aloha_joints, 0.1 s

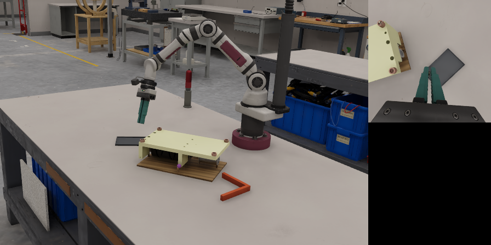R joints 39 40 91 17 50 98, 429 -234 109, 33 18 -93, 17 -98 -13, 6. Camera 1306 1280 699, -56 -77 -32, -81 58 4
[0.673, 0.705, 1.595, 0.294, 0.878, 1.714, 0.08]

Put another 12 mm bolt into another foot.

[0.723, 0.662, 1.674, 0.498, 0.921, 1.411, 0.01]
